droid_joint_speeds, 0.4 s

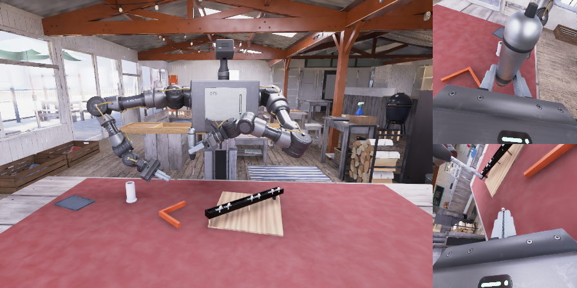R joints 40 87 -116 122 14 26 -109, 238 -306 81, 31 86 -40, 61 -50 -61, 2. L joints 59 7 -75 124 -49 -29 -98, 302 -181 241, -8 -88 -48, -100 9 0, 35. Torso joints 743. Base. Camera 1359 -188 527, -96 11 -24, 11 99 0

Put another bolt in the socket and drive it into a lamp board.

[-0.06, -0.33, -0.01, -0.04, 0.28, -0.04, -1.12, 1.00, -0.06, -0.07, -0.05, 0.00, 0.02, -0.11, -0.02, 1.00, -0.002, 0.000, 0.000, 0.000]
